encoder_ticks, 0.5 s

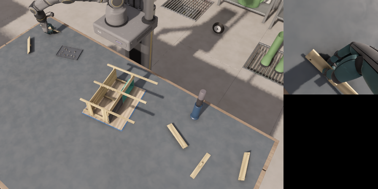R joints 35 74 -41 69 39 54 -89, 255 -429 19, -70 -16 -69, 68 15 -72, 0, tips 14 36 102, 17 48 104, 4 48 105. Torso joints 576. Base. Camera 996 879 1138, -48 -35 -81, -60 80 1
2442,2885,1583,2831,2490,2667,1036,0,14,36,102,17,48,104,4,48,105,576,0,0,2048

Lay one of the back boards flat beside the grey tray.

2435,2893,1585,2811,2487,2679,1056,3,14,33,102,17,50,104,4,50,104,576,0,0,2048
